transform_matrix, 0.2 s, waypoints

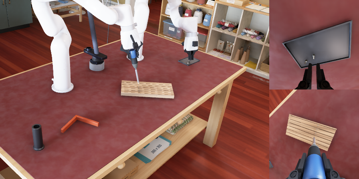R 343 -44 231, 21 15 -97, -50 -83 -23, 35. L 384 574 53, 21 -9 -97, 40 92 0, 10. Camera 1329 -1255 915, -53 68 -51, 76 65 8
right matrix: 0.841 -0.501 0.207 0.343 -0.532 -0.834 0.147 -0.044 0.099 -0.233 -0.967 0.231; gripper: 0.035
left matrix: -0.893 0.398 0.210 0.384 0.388 0.918 -0.087 0.574 -0.227 0.004 -0.974 0.053; gripper: 0.010

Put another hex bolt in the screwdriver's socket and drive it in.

right matrix: 0.841 -0.500 0.207 0.342 -0.532 -0.833 0.148 -0.044 0.099 -0.234 -0.967 0.232; gripper: 0.001
